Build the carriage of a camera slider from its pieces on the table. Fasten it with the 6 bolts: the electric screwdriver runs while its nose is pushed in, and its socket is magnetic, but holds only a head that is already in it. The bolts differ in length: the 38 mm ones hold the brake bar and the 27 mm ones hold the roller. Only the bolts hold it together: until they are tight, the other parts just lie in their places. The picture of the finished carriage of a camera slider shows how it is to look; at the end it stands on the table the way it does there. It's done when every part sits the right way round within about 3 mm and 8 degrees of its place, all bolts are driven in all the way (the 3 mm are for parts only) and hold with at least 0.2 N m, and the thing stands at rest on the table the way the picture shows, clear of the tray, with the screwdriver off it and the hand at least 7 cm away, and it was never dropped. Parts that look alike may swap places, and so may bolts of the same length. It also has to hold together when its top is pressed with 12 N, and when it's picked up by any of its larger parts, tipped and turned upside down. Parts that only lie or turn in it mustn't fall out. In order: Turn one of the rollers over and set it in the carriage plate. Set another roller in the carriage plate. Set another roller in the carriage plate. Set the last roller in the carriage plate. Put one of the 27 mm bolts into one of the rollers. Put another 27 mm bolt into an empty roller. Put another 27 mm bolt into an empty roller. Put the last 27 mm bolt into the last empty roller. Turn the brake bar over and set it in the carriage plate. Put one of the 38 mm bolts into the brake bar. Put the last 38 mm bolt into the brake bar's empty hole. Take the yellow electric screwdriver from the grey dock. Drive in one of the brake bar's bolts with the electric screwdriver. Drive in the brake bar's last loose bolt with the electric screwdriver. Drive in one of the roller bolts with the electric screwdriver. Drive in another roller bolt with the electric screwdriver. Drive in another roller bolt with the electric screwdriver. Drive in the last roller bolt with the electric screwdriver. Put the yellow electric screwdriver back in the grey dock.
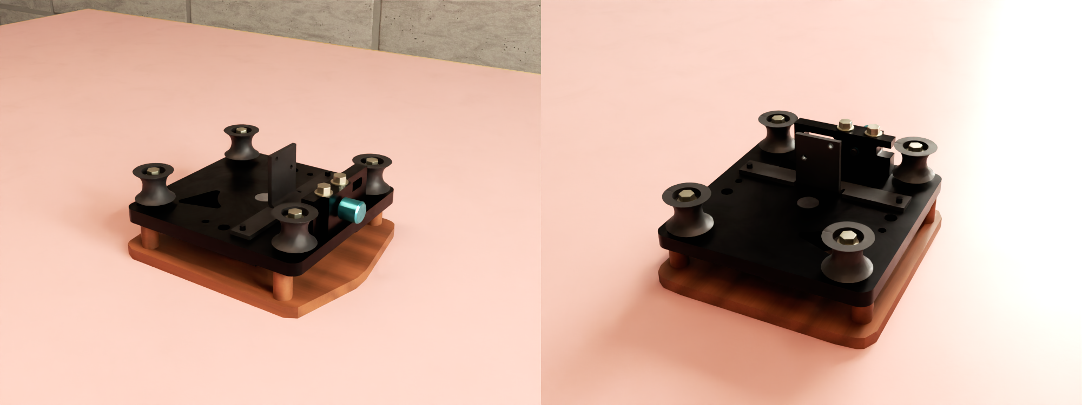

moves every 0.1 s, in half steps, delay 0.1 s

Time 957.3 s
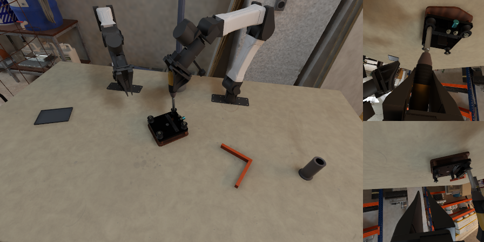C546 R446622404537562431588501548016 L492610399436571472539499408034

hold
hold
hold
hold
hold
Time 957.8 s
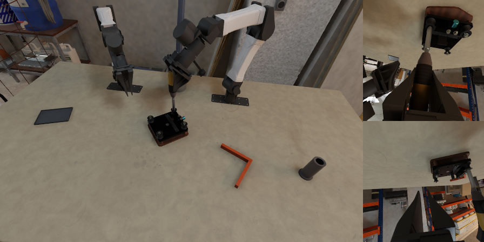C546 R446622404537562431588501548016 L492610399436571472539499408034

hold
hold
L549572525
L549576525517500466500
L550578527
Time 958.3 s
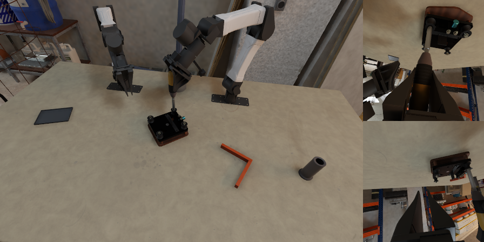C546 R446622404537562431588501548016 L492610399436571472539499408034

L550576529
L552574528518498468500
L554572528
L554572528518496468500
L556572527
